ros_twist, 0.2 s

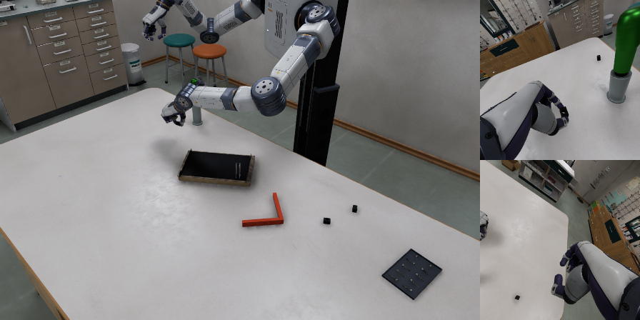R 549 -300 340, 0 0 -100, 99 17 0, 9, tips 17 30 106, 18 65 108, 6 44 74, -10 40 66, -21 39 59. L 556 -13 89, -17 -22 -96, -61 79 -7, 8, tips 15 -31 124, 15 -61 125, 7 -45 63, -10 -43 56, -22 -42 51. Base. Camera 840 1300 856, -32 -74 -59, -92 39 0

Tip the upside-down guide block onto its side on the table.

right_twist: {linear: {x: 0.000, y: 0.000, z: 0.000}, angular: {x: 0.00, y: 0.00, z: 0.00}}
right_gripper: {position: 0.010}
right_thumb: {thumb_x: 0.000, thumb_y: 0.000, thumb_z: 0.000}
right_index: {index_x: 0.000, index_y: 0.000, index_z: 0.000}
right_middle: {middle_x: 0.000, middle_y: 0.000, middle_z: 0.000}
right_ring: {ring_x: 0.000, ring_y: 0.000, ring_z: 0.000}
right_little: {little_x: 0.000, little_y: 0.000, little_z: 0.000}
left_twist: {linear: {x: 0.006, y: 0.001, z: -0.003}, angular: {x: -0.53, y: 0.85, z: 0.27}}
left_gripper: {position: 0.000}
left_thumb: {thumb_x: 0.000, thumb_y: 0.000, thumb_z: 0.000}
left_index: {index_x: 0.000, index_y: 0.000, index_z: 0.000}
left_middle: {middle_x: 0.000, middle_y: 0.000, middle_z: 0.000}
left_ring: {ring_x: 0.000, ring_y: 0.000, ring_z: 0.000}
left_little: {little_x: 0.000, little_y: 0.000, little_z: 0.000}
cmd_vel: {linear: {x: 0.000, y: 0.000}, angular: {z: 0.00}}
